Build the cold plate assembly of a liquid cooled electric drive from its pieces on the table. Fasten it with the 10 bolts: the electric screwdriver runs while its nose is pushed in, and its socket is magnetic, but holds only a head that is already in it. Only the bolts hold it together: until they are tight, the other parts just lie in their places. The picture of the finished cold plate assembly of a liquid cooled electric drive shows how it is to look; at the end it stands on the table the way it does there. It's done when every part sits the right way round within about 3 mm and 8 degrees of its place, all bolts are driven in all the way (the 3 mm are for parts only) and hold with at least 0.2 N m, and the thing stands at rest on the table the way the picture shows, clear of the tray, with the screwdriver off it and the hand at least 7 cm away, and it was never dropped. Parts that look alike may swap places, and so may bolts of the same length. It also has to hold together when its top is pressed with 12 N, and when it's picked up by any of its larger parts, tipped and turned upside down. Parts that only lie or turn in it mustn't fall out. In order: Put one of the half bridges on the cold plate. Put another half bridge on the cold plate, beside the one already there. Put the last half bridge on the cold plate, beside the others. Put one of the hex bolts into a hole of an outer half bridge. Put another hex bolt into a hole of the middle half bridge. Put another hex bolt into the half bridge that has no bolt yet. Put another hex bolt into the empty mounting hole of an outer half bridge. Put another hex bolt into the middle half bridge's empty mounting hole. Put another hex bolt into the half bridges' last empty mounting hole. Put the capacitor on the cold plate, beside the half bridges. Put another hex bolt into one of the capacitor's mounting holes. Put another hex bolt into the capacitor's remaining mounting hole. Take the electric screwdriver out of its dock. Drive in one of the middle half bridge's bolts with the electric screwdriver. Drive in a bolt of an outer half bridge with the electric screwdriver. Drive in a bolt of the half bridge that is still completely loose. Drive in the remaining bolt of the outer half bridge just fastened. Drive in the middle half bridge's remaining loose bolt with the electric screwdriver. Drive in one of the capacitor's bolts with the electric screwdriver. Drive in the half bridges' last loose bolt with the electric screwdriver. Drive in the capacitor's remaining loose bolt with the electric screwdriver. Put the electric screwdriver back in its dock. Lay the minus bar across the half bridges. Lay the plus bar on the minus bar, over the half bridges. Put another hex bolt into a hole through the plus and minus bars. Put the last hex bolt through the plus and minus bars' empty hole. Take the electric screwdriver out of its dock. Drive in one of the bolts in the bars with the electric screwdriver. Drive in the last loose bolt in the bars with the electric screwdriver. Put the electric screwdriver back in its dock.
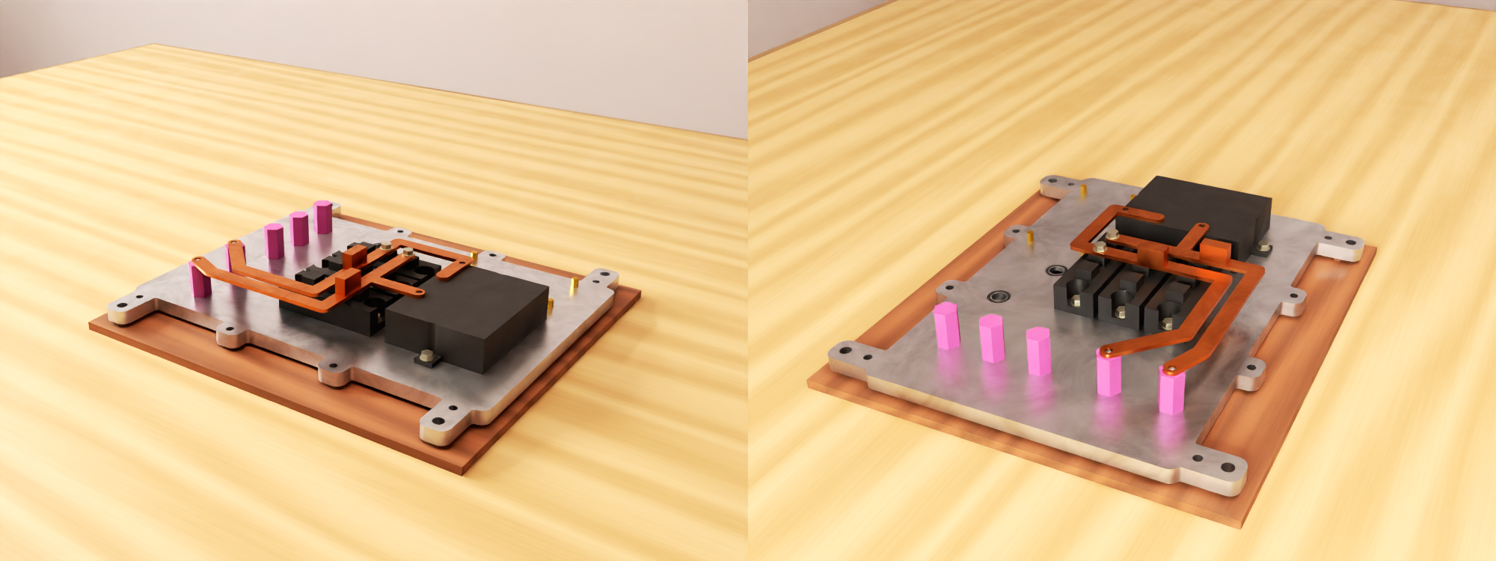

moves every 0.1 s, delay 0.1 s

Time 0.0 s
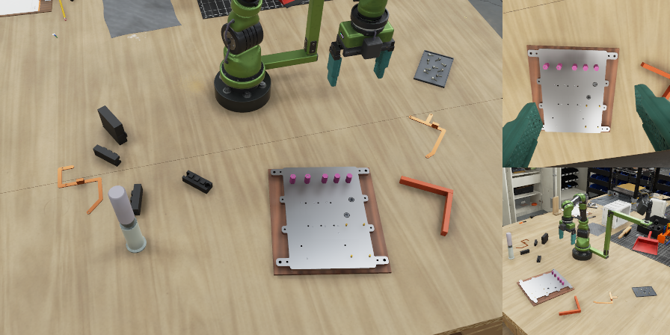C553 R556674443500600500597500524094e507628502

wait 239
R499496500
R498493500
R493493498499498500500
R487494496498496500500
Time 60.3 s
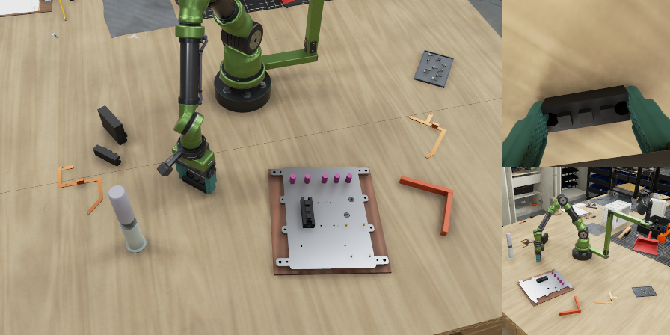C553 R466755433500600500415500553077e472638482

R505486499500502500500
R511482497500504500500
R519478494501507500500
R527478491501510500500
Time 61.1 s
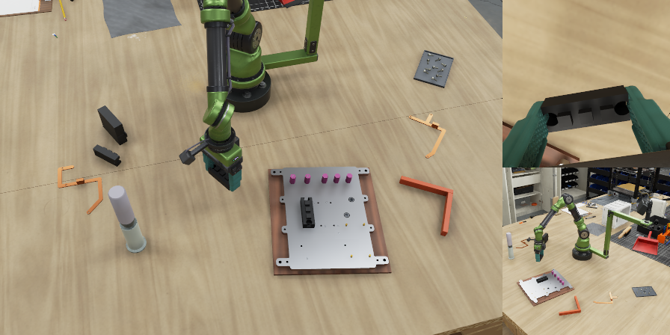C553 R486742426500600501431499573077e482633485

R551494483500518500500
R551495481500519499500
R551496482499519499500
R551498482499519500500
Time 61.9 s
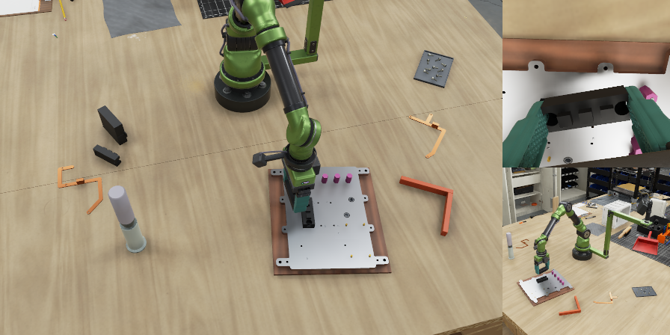C553 R532740410500600500482500598077e503642470

R532509490500512500500
R524511493500509500500
R514512496
R507511498500502499500
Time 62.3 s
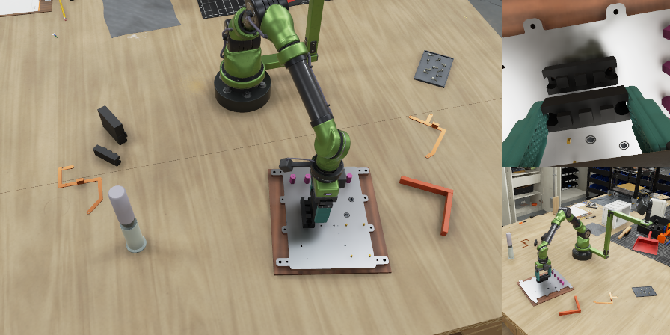C553 R542744407499600500496500600077e509647466

R503508499500501499500
R501505500
hold
R500501501
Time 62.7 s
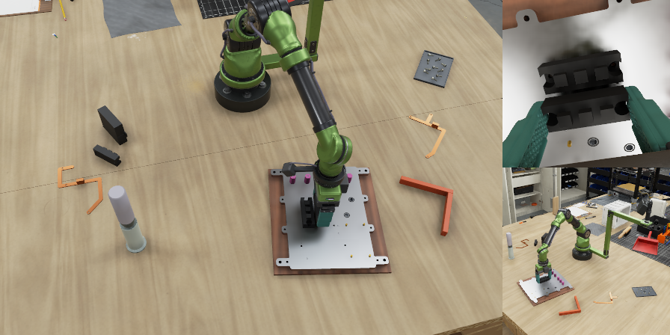C553 R543747407500600500497500600077e510649464

R500500500
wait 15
R500502500
R500504500
R500506500
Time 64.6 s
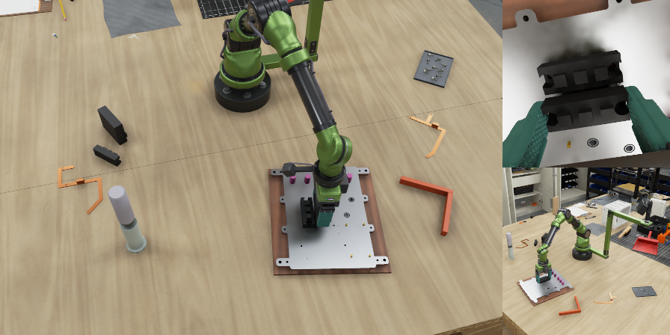C553 R543747407500600500497500600077e510649464

R500508500499500500500
R500507500
R500505500
R500504500
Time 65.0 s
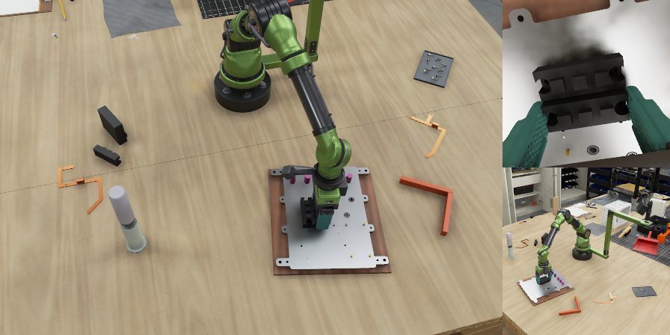C553 R543750407500600500497500600077e510650463

R500504500
R501503500
R501503499
R501503499500500500500
hold
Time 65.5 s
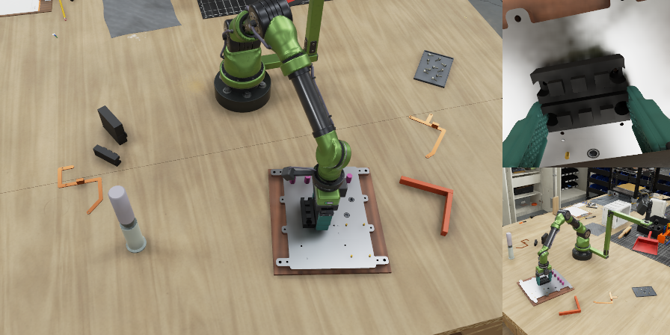C553 R543751407499600500497500600077e511650463

R502503499
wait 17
R501503499500500500514
R501503499500500500509
hold
hold
R501502499
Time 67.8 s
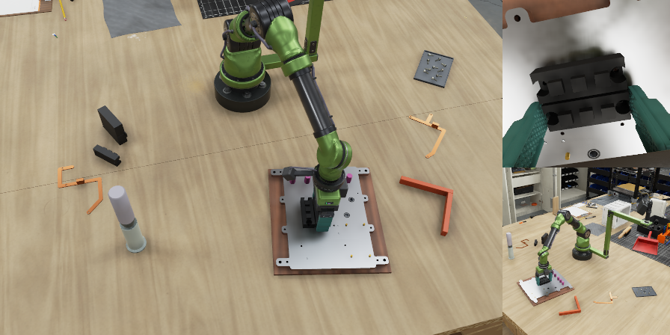C553 R543752407499600500498500600091e511651462

hold
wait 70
R500500500500500500460
R500500500500500500460
R500500500500500500460
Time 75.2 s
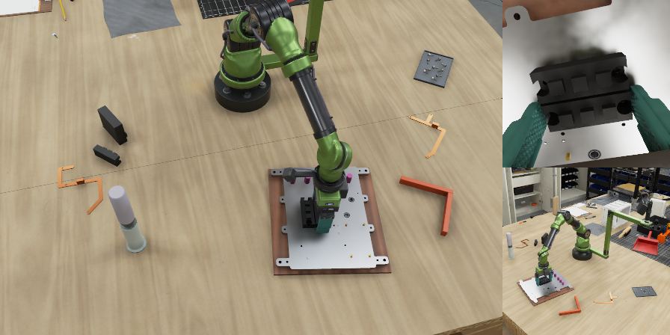C553 R544752407499600500498500600086e511651462

R500500500500500500460
R500500498500500500490
R500500498499500500490
R500500498499499499490
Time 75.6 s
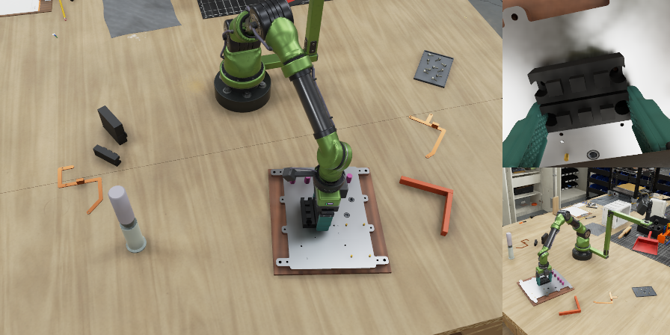C553 R544752407499600501498499600077e511651462

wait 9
R500500498499500500500
hold
hold
hold
hold
R500498499
R500494499
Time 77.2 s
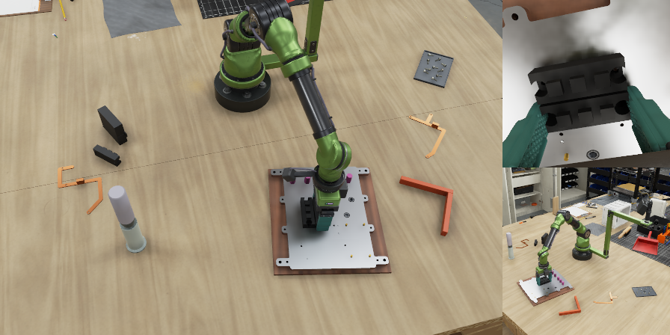C553 R544752407500600500497500600077e511651462

R500489499500501500500
R500486500500504500500
R500483499500509500500
R500483500500516500500
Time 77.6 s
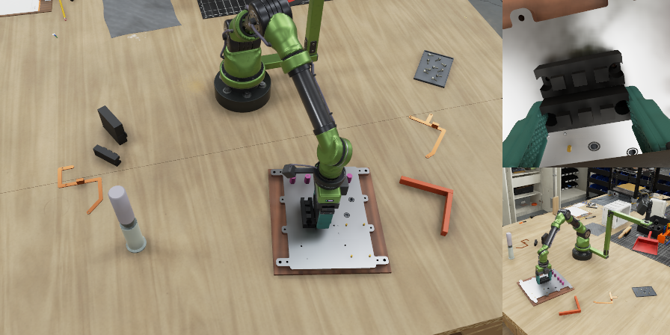C553 R544748407500600500500500600077e510649464

R500486500500522500500
R500491501501528500500
R500495501501534500500
R500498500500537500500
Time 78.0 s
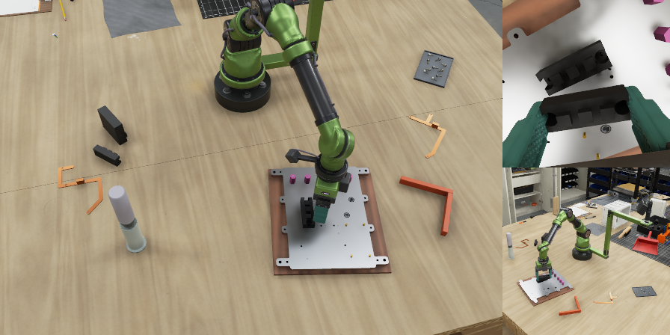C553 R544742407500600500531500595077e512647467

R499499500500537500500
R499499500500537500500
R500499500500538500500
R500499500500538500500
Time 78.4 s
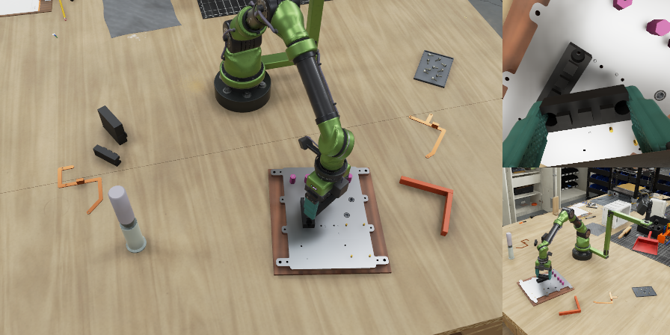C553 R543741407500600500576500565077e515646469

R500499500500538500500
R499499500500538500500
R499499500500538499500
R500500501500538499500
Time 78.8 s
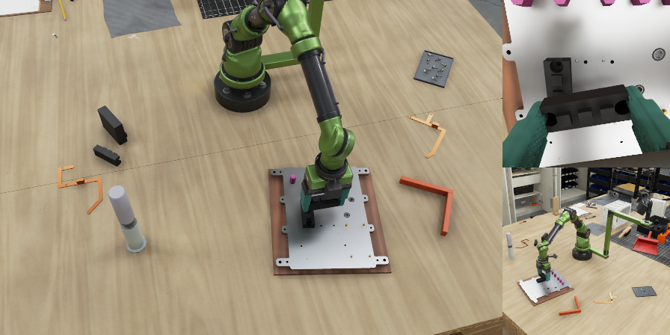C553 R543741407500600501600500506077e519646471

R500500500500538500500
R499500500500538500500
R499499500500538500500
R499499500500538500500
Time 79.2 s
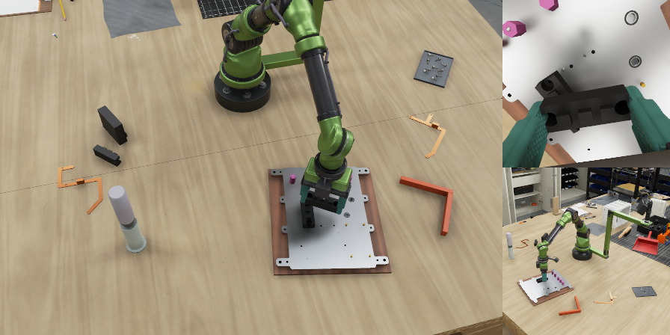C553 R543741407501600500587500451077e522646472

R500500500500538500500
R500500500500538500500
R500501500500536500500
R500502500500534500500
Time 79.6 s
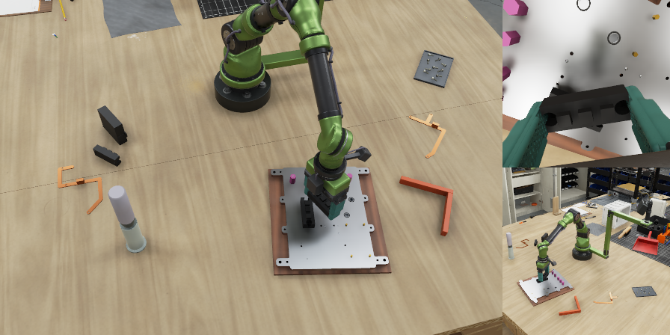C553 R543741407500600500553500415077e525647474

R499505500500529500500
R500508500499523500500
R500511500499516500500
R500511500500509500500
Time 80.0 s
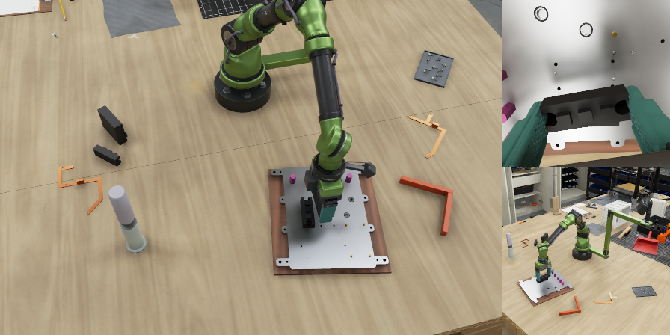C553 R543743407500600499512499401077e529648474

R500510500500504500500
R500507500500502500500
R500505500
hold
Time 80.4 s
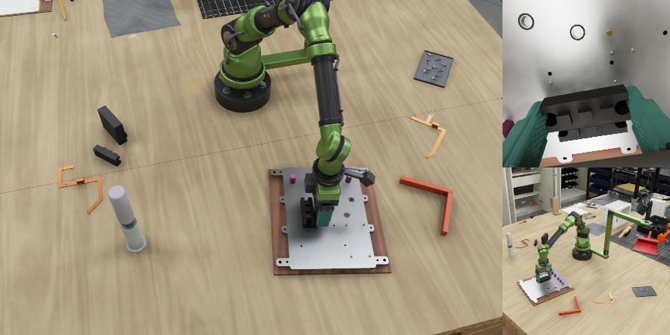C553 R543747407500600499503499400077e530650473

hold
hold
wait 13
R500502500
R499505500
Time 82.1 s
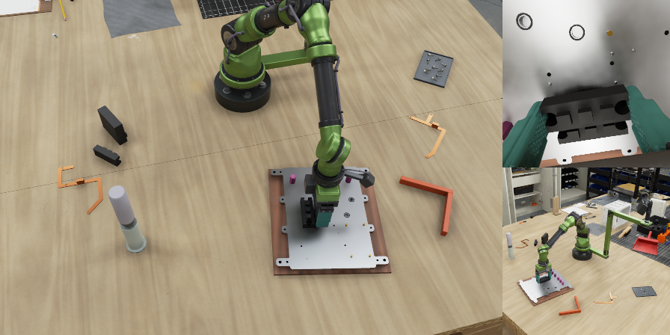C553 R543748407500600499503499400077e530650473

R499508500
R500508501
R500506501
R500504500
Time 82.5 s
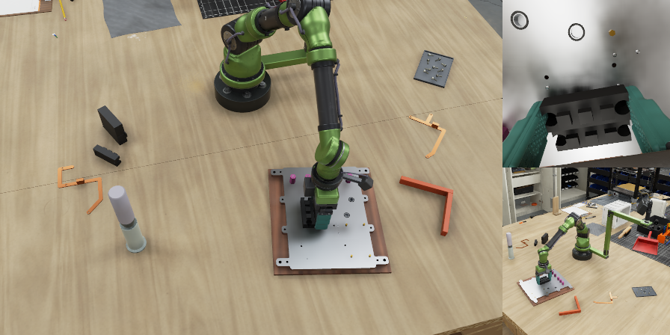C553 R543751407500600499503499400077e531651472

R500503500
R501503500
R501503499
hold
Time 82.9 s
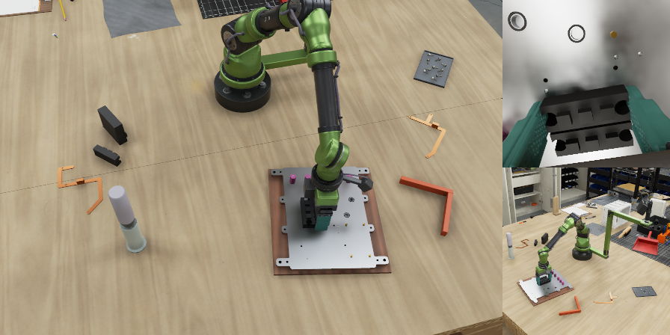C553 R543752407500600500503500400077e531652472

hold
R501502499
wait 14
R501502499500500500514
R501502499500500500509
hold
hold
hold
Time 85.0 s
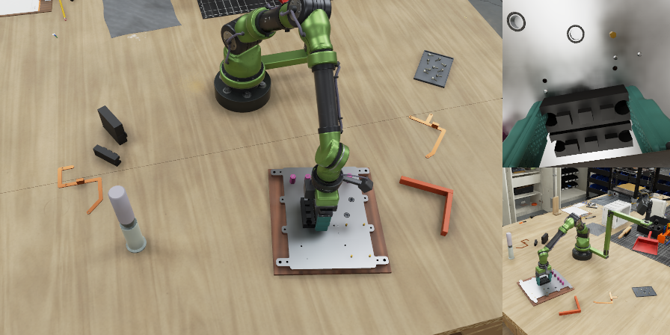C553 R543752407500600500503500400082e531652471

hold
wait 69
R500499500
R500496500
R499491500
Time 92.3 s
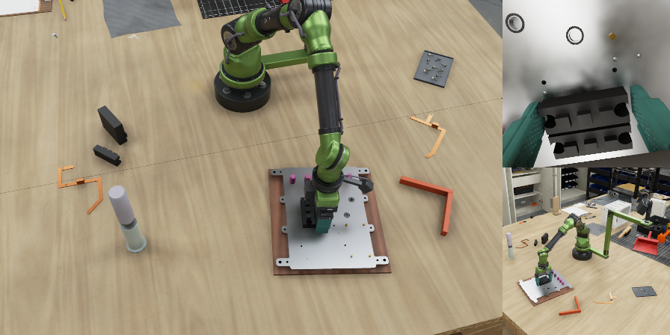C553 R543752407500600500503500400086e531653471

R496486501500499500500
R490483503500498500500
R481482507500496501500
R472483510500494502505
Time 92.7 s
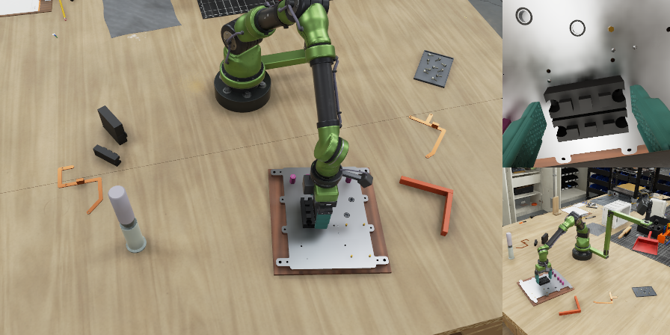C553 R540746408500600500505500400086e528648475

R462487514500492502500
R453491517500490502503
R448494519500489503500
R446495519500489503500
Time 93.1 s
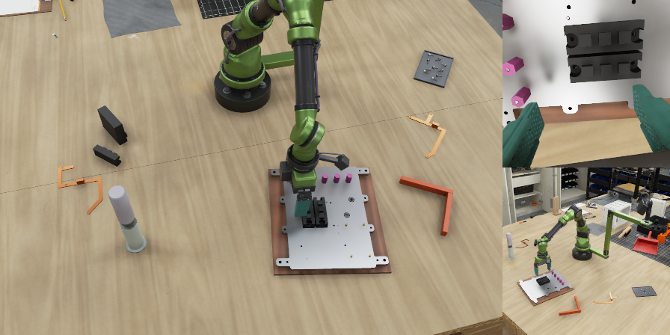C553 R525741413498600499516499401091e521641479

R446497518500489503503
R446497517499489503505
R446498516499489503500
R445498515499489503500
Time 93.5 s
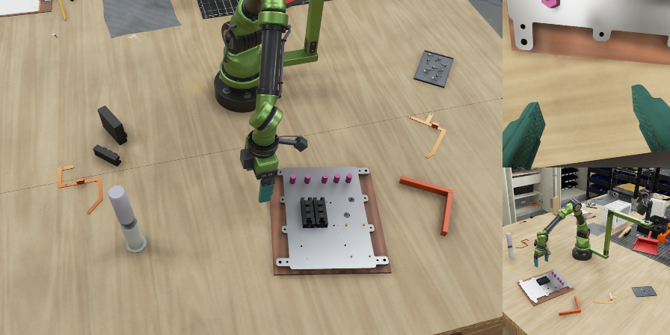C553 R499739422494600497534499406091e508634486

R445498516499489503500
R446498516499489503500
R445499516499489503500
R445500517499489503500
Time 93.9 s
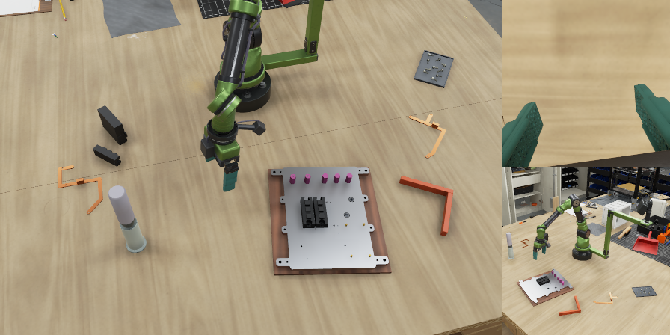C553 R479739428491599494548499412094e501631488

R446500519499490503500
R446501519499490503500
R447502519499489503500
R448504520499488503500
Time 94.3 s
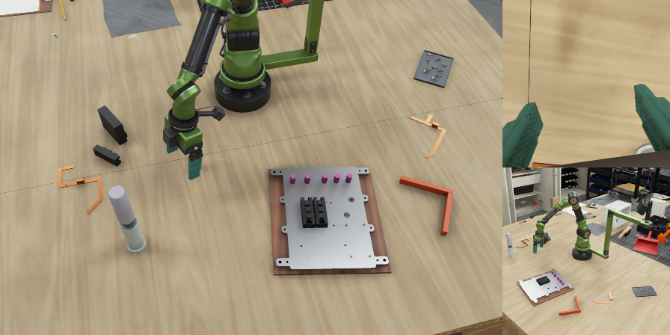C553 R453739437489599490563499422094e491630490

R449504521498489503500
R449504521498489503500
R449503520498489502500
R450503519499489502500
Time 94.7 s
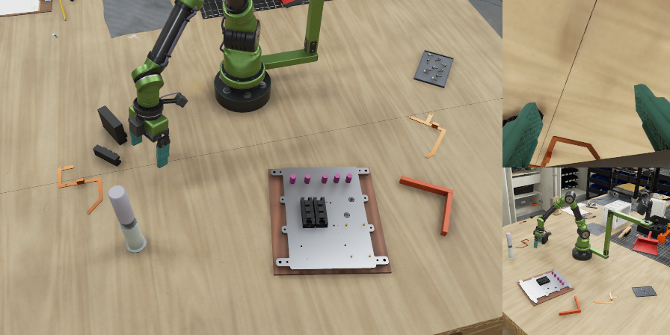C553 R431741446487598485575500434094e480632490

R451505517499489502500
R456508515498491502500
R466509512498493502500e476510496
R476508508499495501500
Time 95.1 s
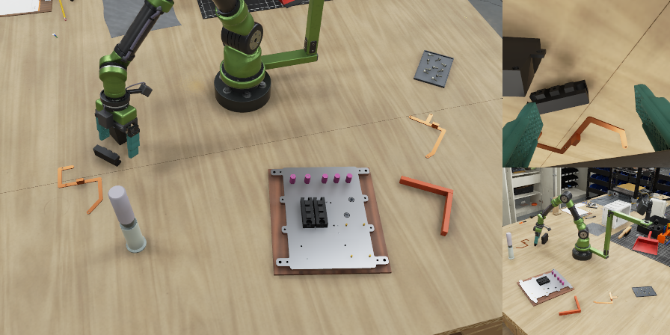C553 R411743453488597481583499445094e468635489

R486507505500497501500e491507493
R494506502
R498503500
hold
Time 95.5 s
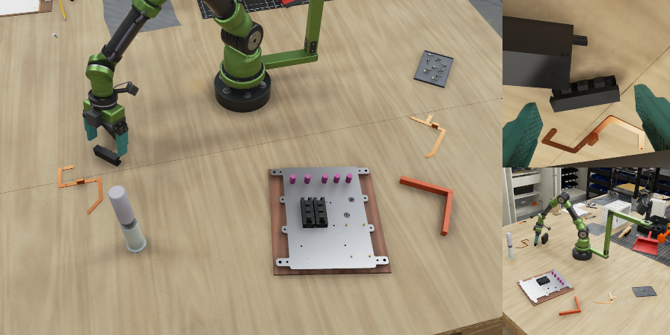C553 R406746455488597480586500448094e466637487

hold
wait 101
R500502500
R500504500500499500500
R500508500e498504493
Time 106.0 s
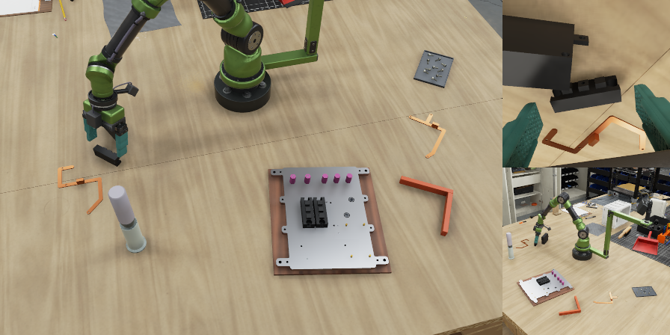C553 R406747455488597480586500448094e465638487

R499513499
R499515498
R499514498
R499512498
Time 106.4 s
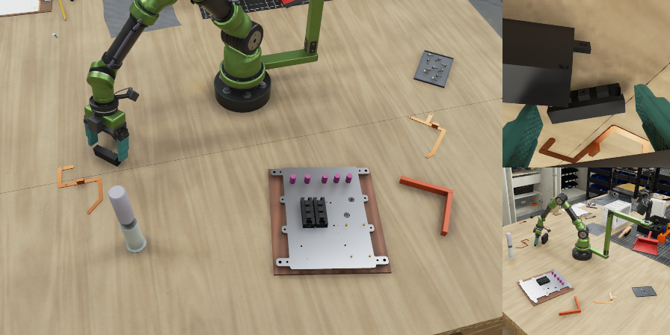C553 R405751454488597480586500449094e463640484

R499508499
R500504500
hold
hold
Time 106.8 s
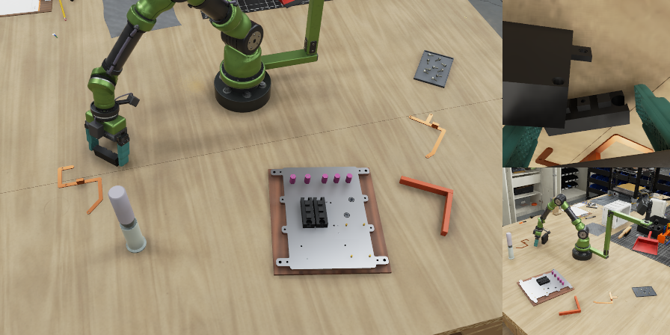C553 R405755454488597480586500449094e461642483

hold
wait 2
R500500500499500500460
R500500500499500500460
R500500500500500500460
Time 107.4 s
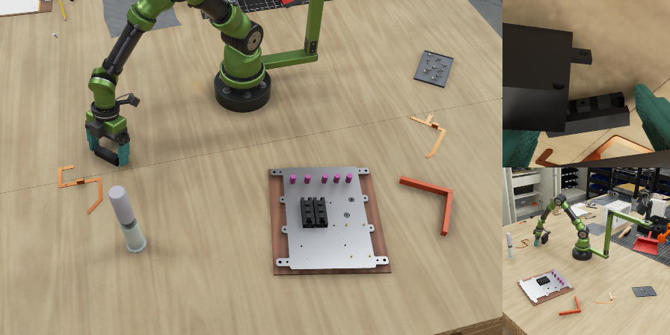C553 R405755454488597479586500449094e461642484

hold
R500500500500499500460
R500500500500499500490
R500500500500500500490
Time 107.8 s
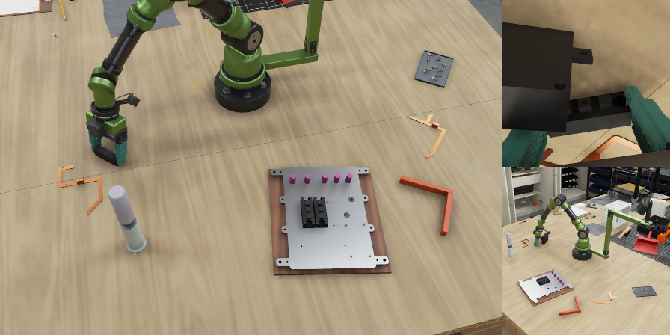C553 R405755454488597479586500449077e461642484

R500500500500500500490
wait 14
R500497500
R500493500e506498498
R501488500502498499500
R503483500504496498500
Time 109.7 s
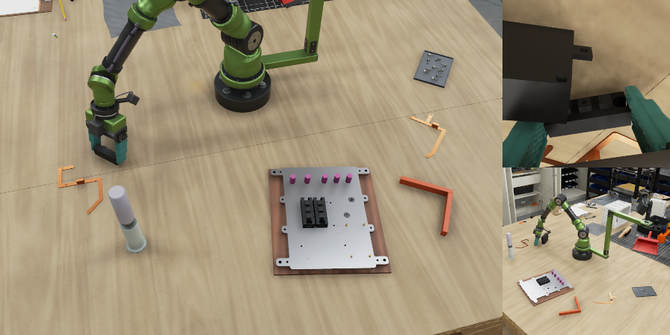C553 R405752454489597480587500451077e463641483

R506482500507491497500
R509484500511485495500
R511488501516479494500
R513494501520474494500
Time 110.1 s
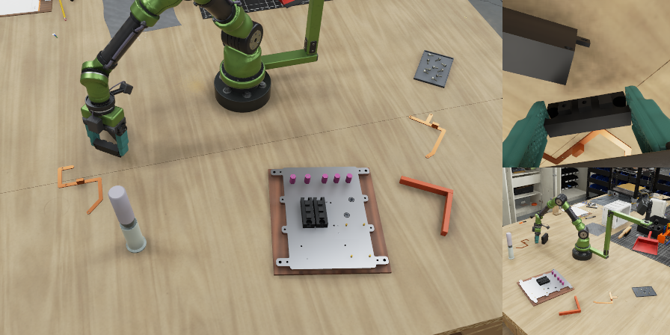C553 R409745454498600494595500470077e467640481

R513498502523471496500
R513500501524469499500
R512500501524469502500
R512500500524469504500
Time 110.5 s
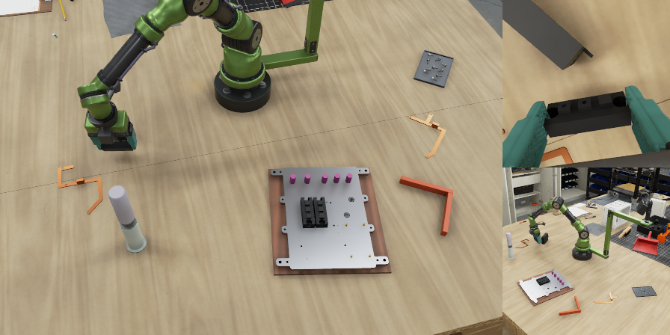C553 R414745455495596528599501515077e471645472

R511501500524469507500
R509502499523469510500
R507502498521469513500
R507502496520469515500
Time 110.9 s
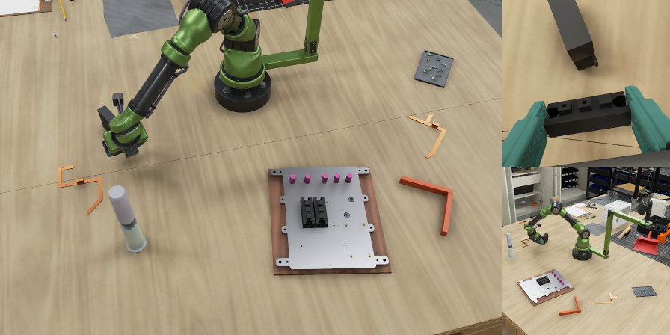C553 R418745454464579549581501558077e484648463

R507503495518470516500
R507503493515471517500
R507504493511475516500
R506506494508480514500e545525488
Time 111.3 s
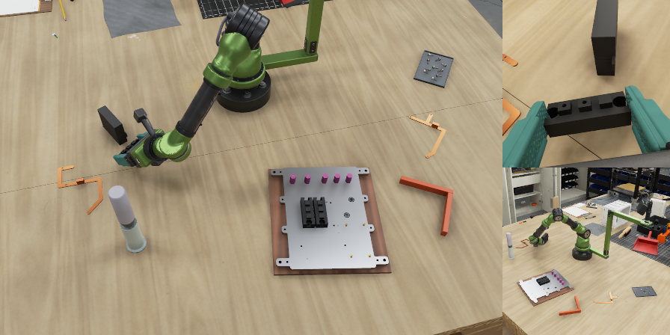C553 R421747452428555542550500587077e503655457

R505509496505485511500
R503511498503491507500
R502510499502496503500
R501509500
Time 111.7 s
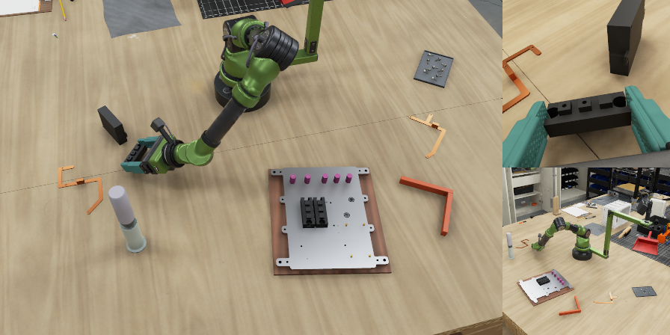C553 R423751450416544532536500593077e514665453

R501508500
R500506500
hold
hold
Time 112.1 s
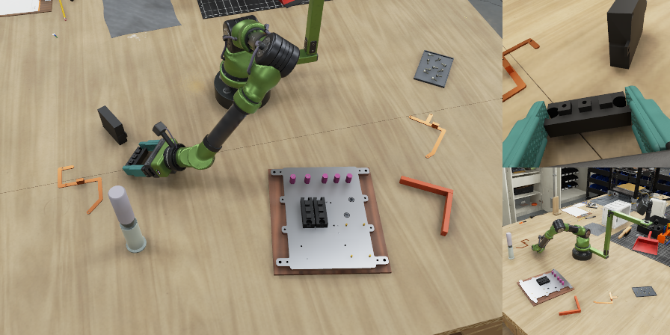C553 R423753450416544532536500593077e514667452

hold
hold
hold
R500500500500500500518
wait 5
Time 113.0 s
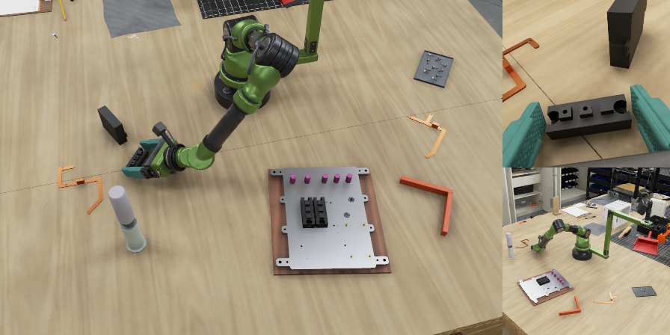C553 R423753450416544532536500593094e514667452

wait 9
R500500500499500498500
R500500500497500494500
R500499500495500487500
R500498499492500479500
